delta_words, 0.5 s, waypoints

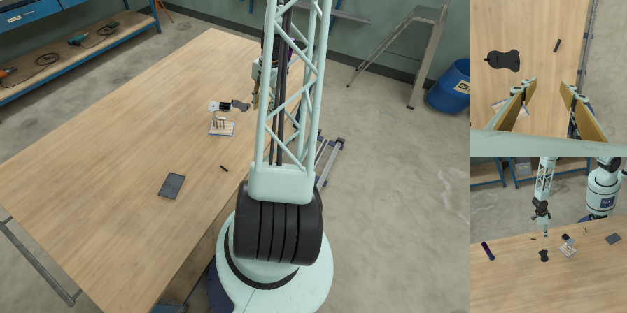R 137 727 812, -1 100 -2, 80 0 -60, 66. Base. Camera 825, 0 82 58, 100 0 0

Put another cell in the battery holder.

R right 11 down 29 away 3 tipaway 1 cw 4
